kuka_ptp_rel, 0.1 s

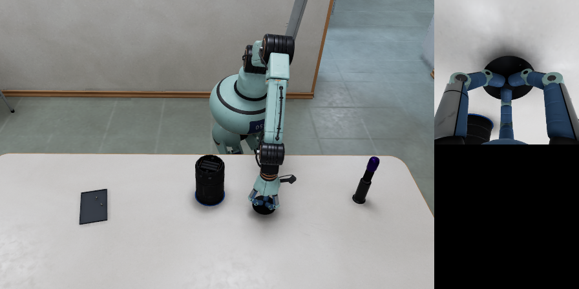R joints 33 42 86 8 44 14, 452 -313 25, 0 0 -100, 61 -80 0, 8, tips 0 -11 132, 11 6 132, -11 6 132. Torso joints 205. Base. Camera 1109 -948 1109, -63 41 -66, 53 85 1

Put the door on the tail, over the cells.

PTP_REL {A1 0.04, A2 -0.38, A3 -0.11, A4 -0.06, A5 0.51, A6 0.06}
GRIP(0.0)
